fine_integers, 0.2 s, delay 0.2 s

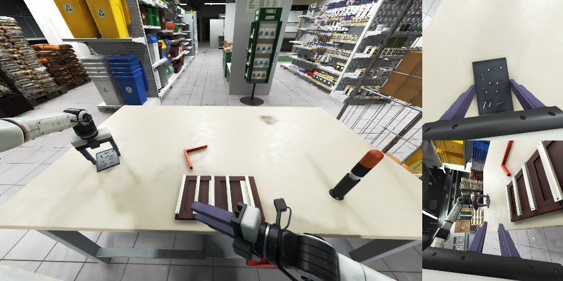R 323 109 128, 21 93 -29, -11 -28 -95, 30. L 500 674 14, 13 16 -98, 77 -64 0, 96. Base. Head 16 38. Camera 153 24 522, 76 22 -61, 28 -96 0
32323,10885,12783,-18543,2504,-1244,3044,50019,67423,1440,-27503,-12982,-2910,9581,0,0,0,2792,6622

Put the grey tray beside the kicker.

33042,10074,12833,-19124,2593,-1195,3044,49927,67191,3092,-27513,-12978,-2919,6978,-3,2,-2,2789,6622
